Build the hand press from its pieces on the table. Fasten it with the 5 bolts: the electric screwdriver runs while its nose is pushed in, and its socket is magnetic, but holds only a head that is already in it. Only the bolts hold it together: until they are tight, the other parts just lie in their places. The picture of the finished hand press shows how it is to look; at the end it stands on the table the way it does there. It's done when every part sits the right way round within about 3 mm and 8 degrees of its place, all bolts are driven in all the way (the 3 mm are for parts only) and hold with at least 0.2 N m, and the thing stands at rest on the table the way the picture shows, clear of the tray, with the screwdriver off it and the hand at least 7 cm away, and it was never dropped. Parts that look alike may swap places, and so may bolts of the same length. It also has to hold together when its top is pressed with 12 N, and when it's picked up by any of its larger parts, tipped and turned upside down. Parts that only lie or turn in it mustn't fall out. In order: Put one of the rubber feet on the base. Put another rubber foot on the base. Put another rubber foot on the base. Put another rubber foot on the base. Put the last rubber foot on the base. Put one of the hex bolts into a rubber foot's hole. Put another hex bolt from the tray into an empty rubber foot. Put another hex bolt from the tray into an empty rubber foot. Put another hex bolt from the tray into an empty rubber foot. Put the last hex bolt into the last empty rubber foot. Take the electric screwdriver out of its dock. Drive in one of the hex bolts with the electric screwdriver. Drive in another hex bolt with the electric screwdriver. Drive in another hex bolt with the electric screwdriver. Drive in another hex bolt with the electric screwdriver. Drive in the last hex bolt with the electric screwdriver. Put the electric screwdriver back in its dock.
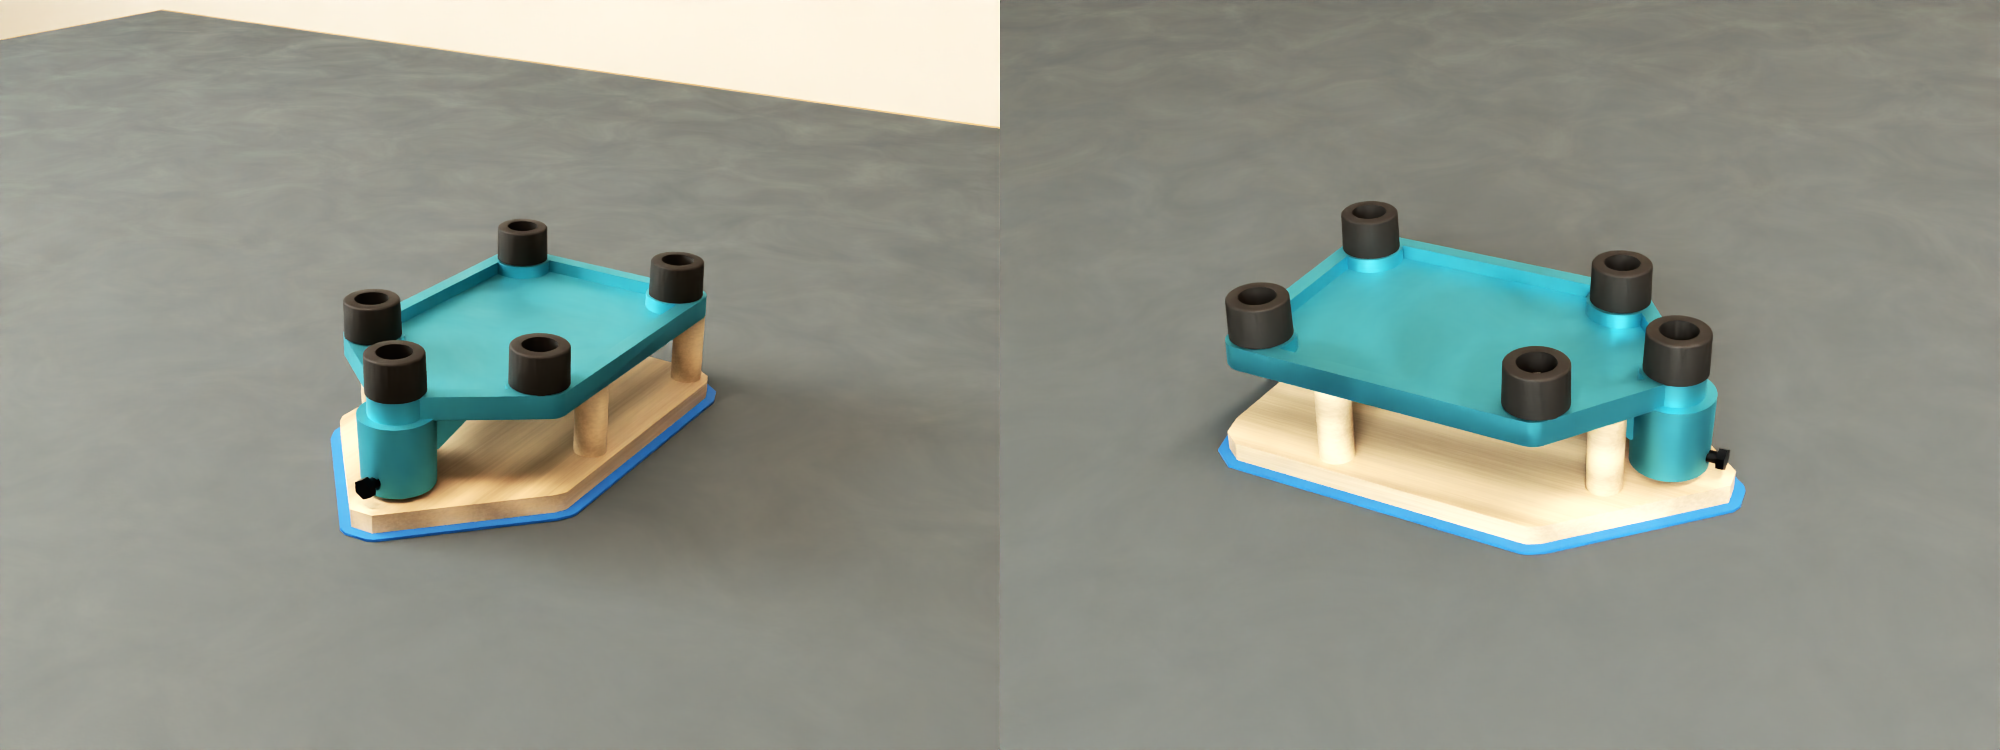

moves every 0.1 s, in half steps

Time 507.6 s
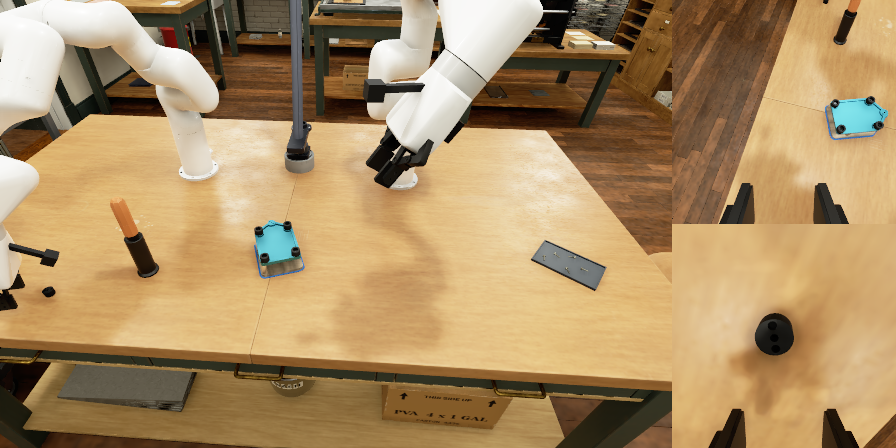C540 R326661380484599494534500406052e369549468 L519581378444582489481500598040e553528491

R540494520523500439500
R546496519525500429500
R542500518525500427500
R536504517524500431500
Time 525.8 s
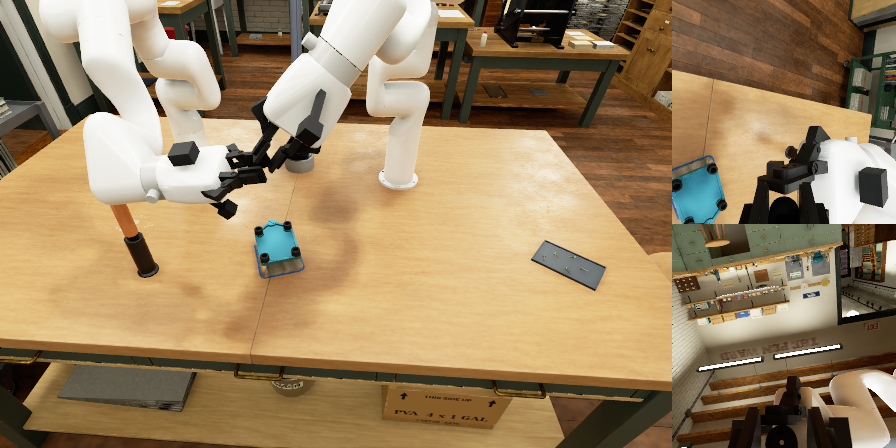C540 R470582382598482493504483598032e387539476 L474576379439577481423437492020e548529490

hold
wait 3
R498500500
R494506501498500502500
R483512504491502505500
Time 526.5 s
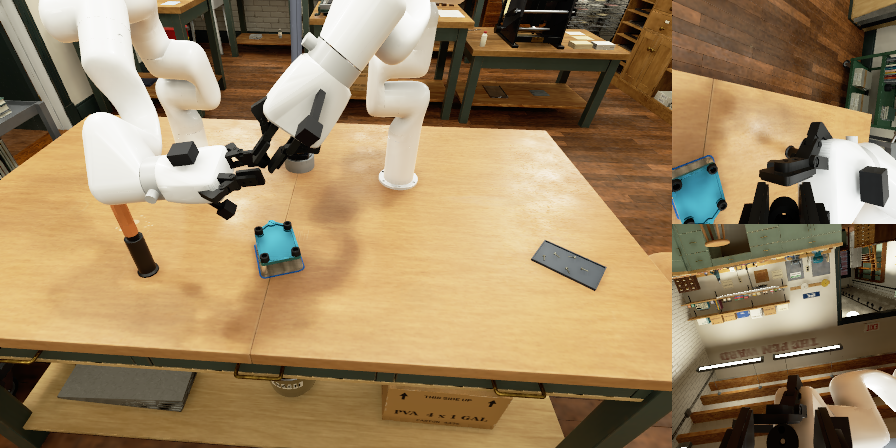C540 R469583382598483493504484599041e387539476 L474576379439577481423437492020e548529490

R467518505480506509500 L496502501498498498500
R455522505465508515500 L490508503497498495500
R444526508450508523500 L475522506494500489500
R438522507437508527500 L462540511488502484500
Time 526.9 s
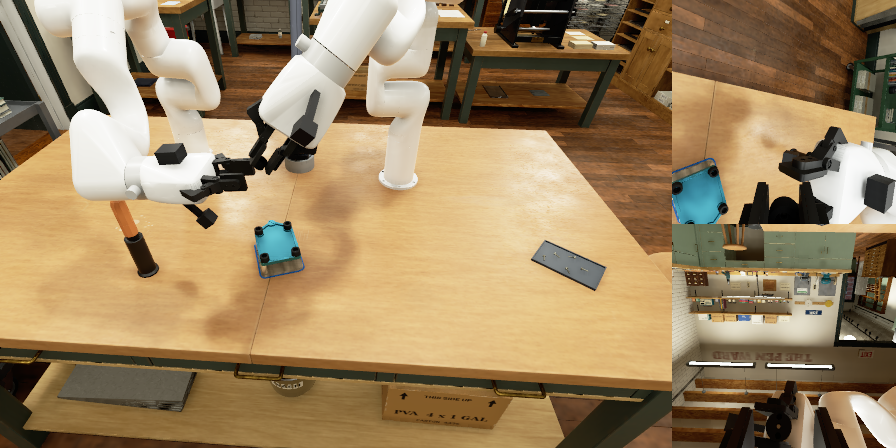C540 R462587383599489491509502600041e386537479 L472577379441578479422438493020e547529490

R435514505431508532500 L448558521483506479500
R439510505428506534500 L445568528479510475500
R441502503426500538500 L446580541480516473500
R443502502426496538500 L452582552480518473500
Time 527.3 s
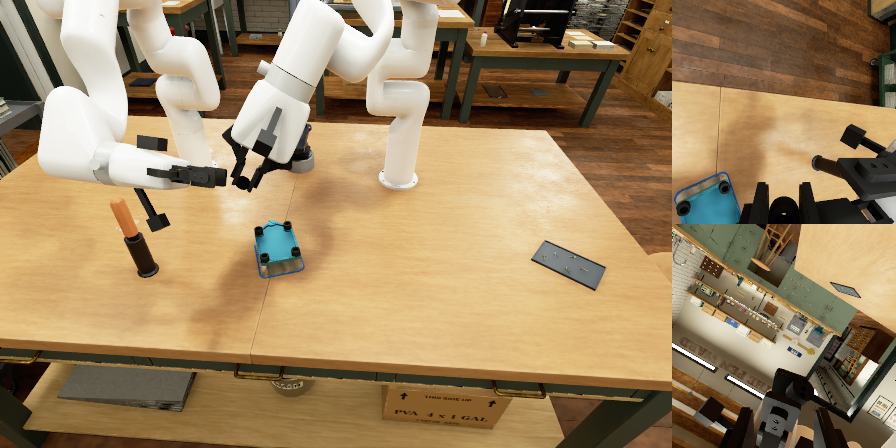C540 R448589384599509487506557582041e385533487 L461591385454584472412453506020e545529490

R445498500428494538500 L465584560482520473500
R451498503430490538500 L476580567485522476500
R449494503429486540500 L487580575487522476500
R449494501431482542500 L492578580489520476500
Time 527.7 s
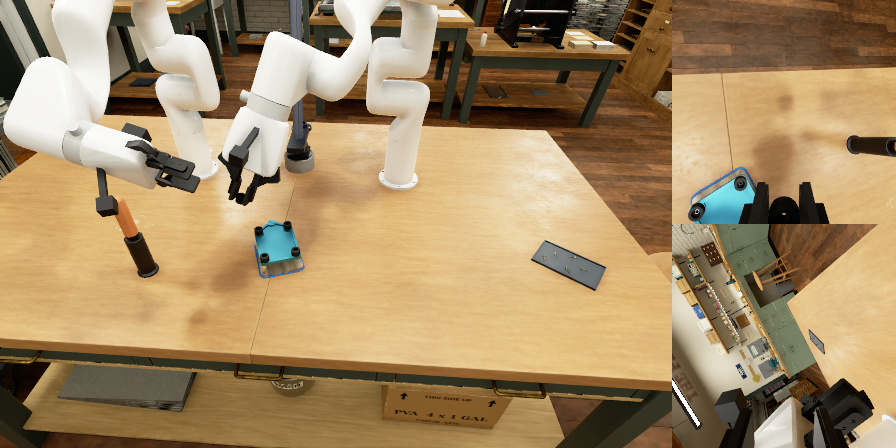C540 R437589385594528483481589542041e386531494 L455608398465588469407472524020e544529492

R449490501431480542500 L498576581491520478500
R451492501433474543500 L504576581495520479500
R451492501435470543500 L506574580495520481500
R451492501439468542500 L507574578496520483500
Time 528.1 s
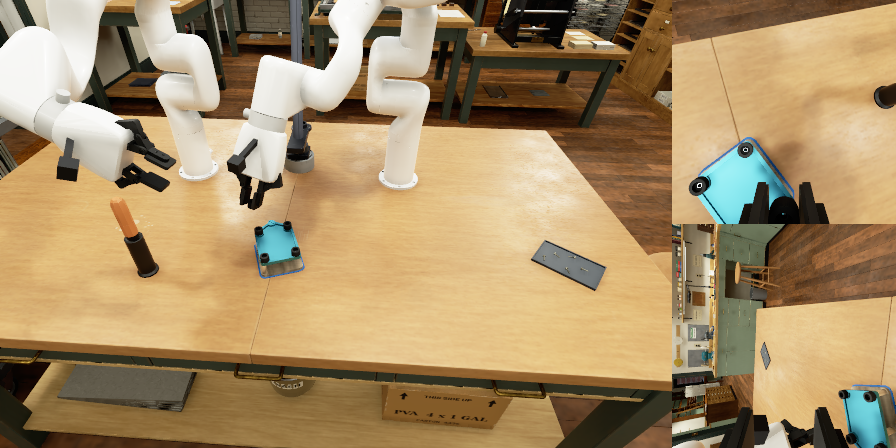C540 R426587385586547481451587491041e386529499 L455624415474591468409487539020e543528496

R449488503439464544500 L511578578498518484500
R449488501443462544500 L510572572498516486500
R451488501445456544500 L509572564500514488500
R453488501449454543500 L507566548499512492500
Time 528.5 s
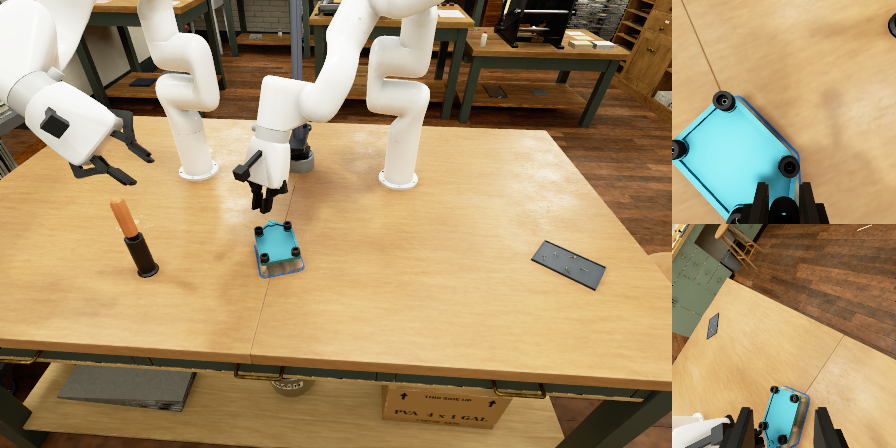C540 R416585385574563479438555444041e386528502 L457639430480593470413497550020e542528495

R451486501451450543500 L505558533501508494500
R453484501455448544500 L503542523501506496500e495508467
R459488502462452539500 L503526508
R467488501469458532500 L501518504
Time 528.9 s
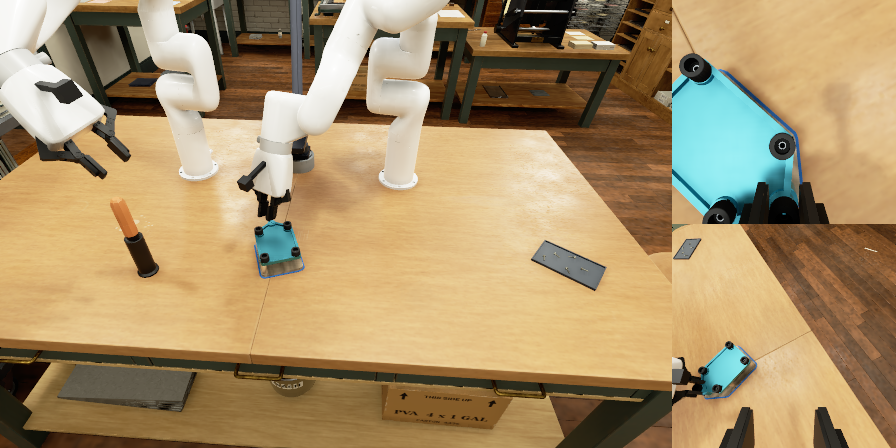C540 R406582386560577480454514412041e386528503 L458649435481594471415500553020e541530489

R476492500481470521500
R486494500490482515500
hold
R500500500500498502500
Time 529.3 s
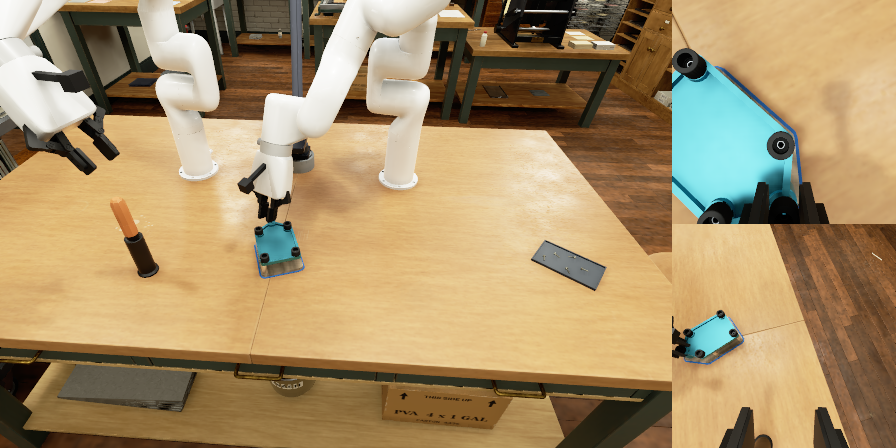C540 R403581386554582481467500406041e386528503 L458650435481594471415500553020e540530487

hold
hold
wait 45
L500502500
L502504500
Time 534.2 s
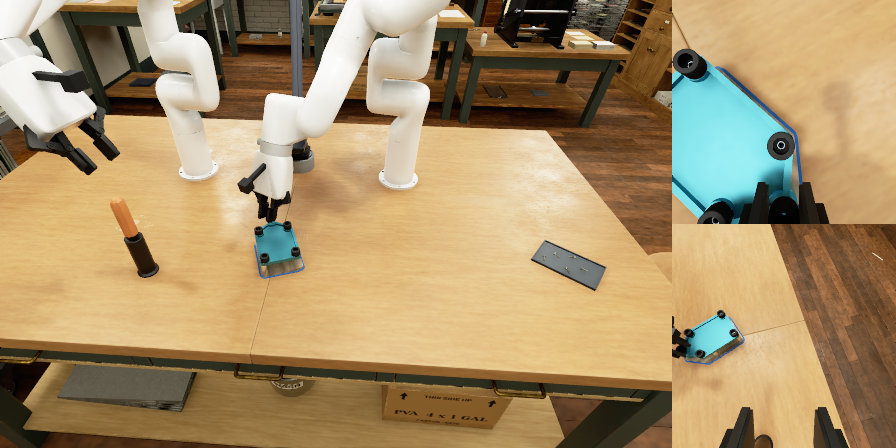C540 R403581386554582481467500406041e386528503 L458650435481594471415500553020e540530487

L502508500
L504512501
L504512501500498500500
L504510501
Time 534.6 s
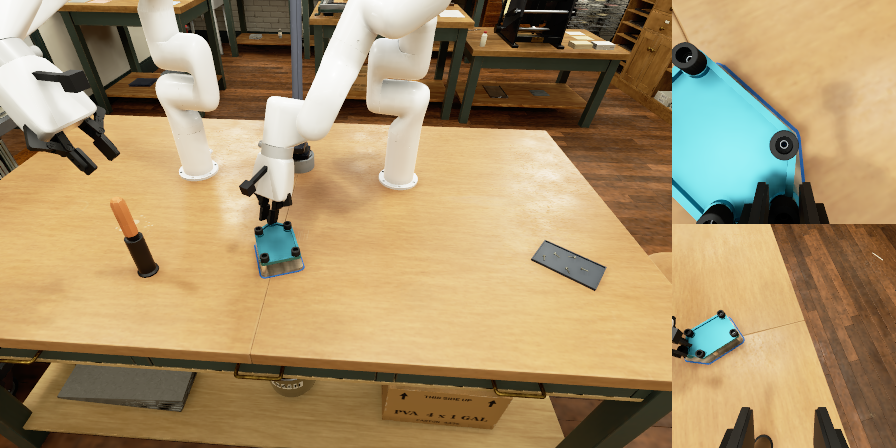C540 R403581386554582481467500406041e386528503 L459651435481594471415500553020e540531486

L504510503
hold
hold
hold
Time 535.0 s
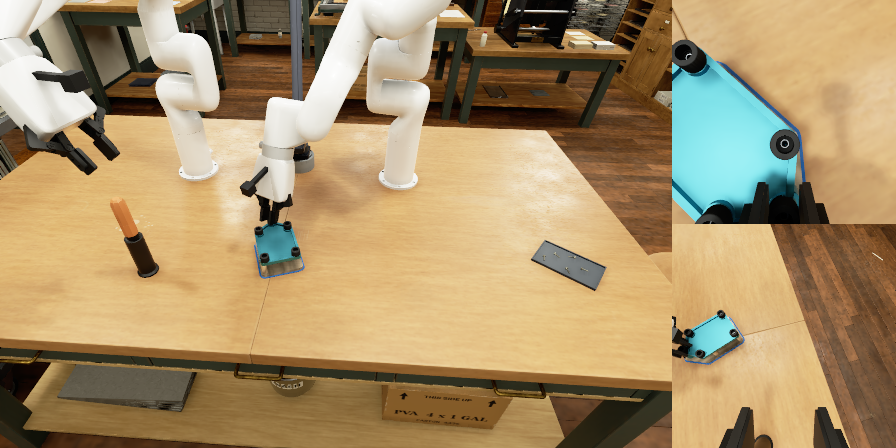C540 R403581386554582481467500406041e386528503 L459652435481594470415500553020e540531486

hold
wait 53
L502506500500500500514
L502506500500500500513
hold
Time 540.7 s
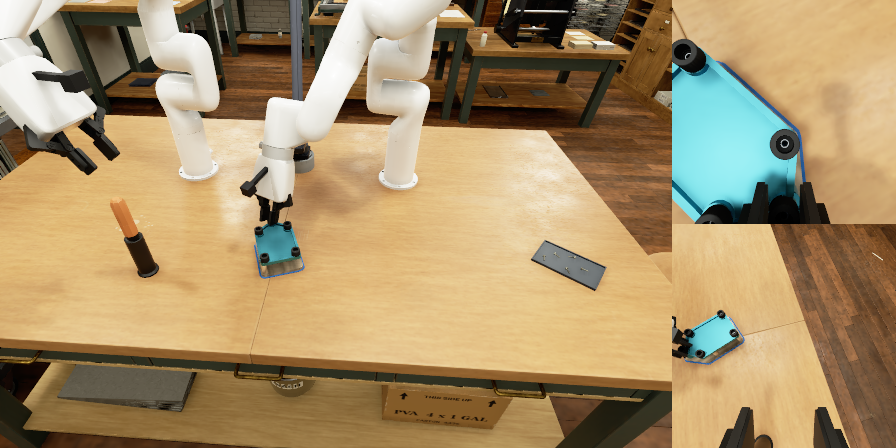C540 R403581386554582481467500406041e386528503 L459653435482594471415500553024e540531485

L500500500500500500500
hold
hold
hold
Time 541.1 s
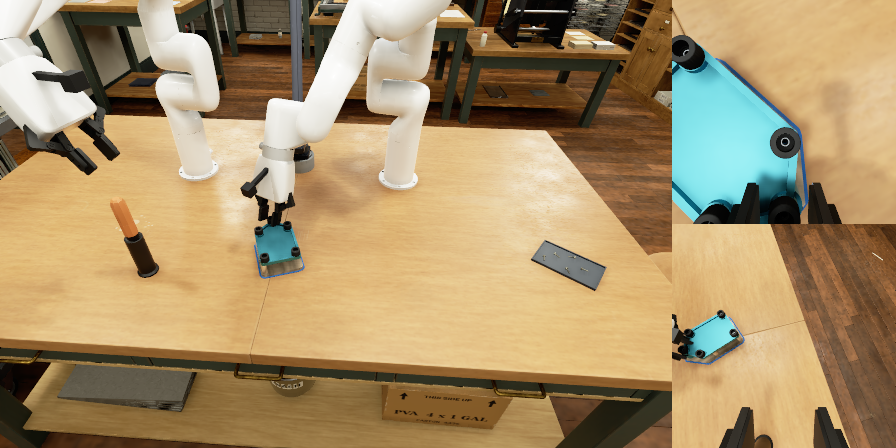C540 R403581386554582481467500406041e386528503 L459653435482594471415500553033e540531485

L502494498
L507488497
L520476491500496500500
L533466485502492498478
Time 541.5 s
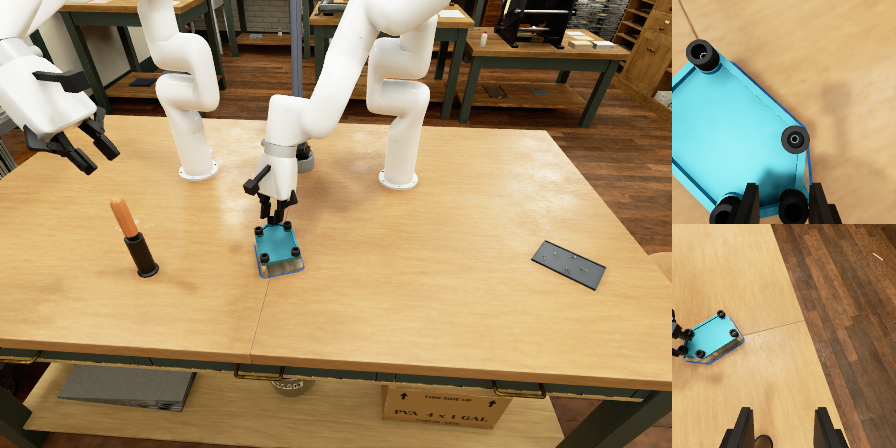C540 R403581386554582481467500406041e386528503 L462649434482594470414500551033e541530489

L550456473502488498500
L567458469505486497500
L582460464504484499500
L591466459504482499500
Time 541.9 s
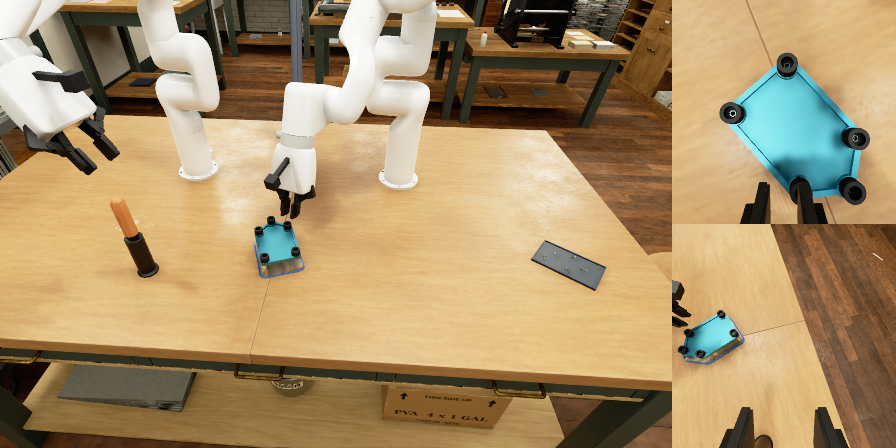C540 R403581386554582481467500406041e386528503 L477641427486595472409500542014e545528504

L597474460505480497500
L595478459505480497500
L599480458505478497500
L601484456506478499500
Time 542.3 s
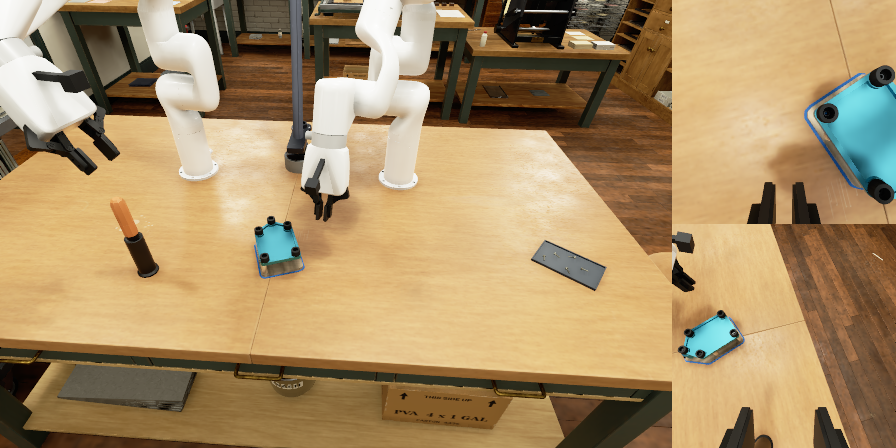C540 R403581386554582481467500406041e386528503 L497636419492596473404500528011e548528512

L601486460506478499500
L603488462507478497500
L602488466505478497500
L604490467504478499500
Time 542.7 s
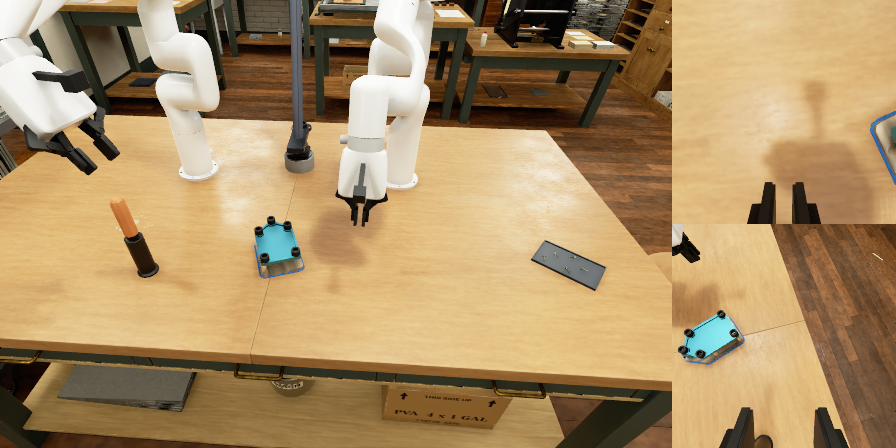C540 R403581386554582481467500406041e386528503 L518634411497597476401500513011e549528514

L603492471506478499500
L603494473506478499500
L602494477506478499500
L602496481506480499500
